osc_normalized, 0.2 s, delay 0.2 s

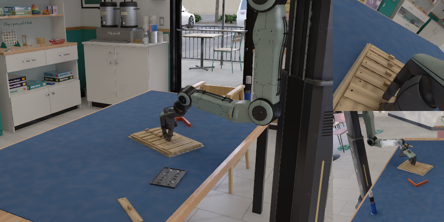R 342 -376 37, 3 -5 -100, 26 -96 6, 0, tips 19 42 149, 22 67 151, 8 54 76, -13 51 68. Base. Camera 741 1207 637, -23 -93 -28, -97 24 -1

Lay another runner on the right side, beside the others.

[0.000, 0.000, 0.000, 0.000, 0.000, 0.000, 0.89, -0.001, 0.016, 0.000, -0.001, 0.003, 0.000, 0.002, 0.003, 0.042, 0.000, -0.015, 0.048, 0.000, 0.000, 0.000]
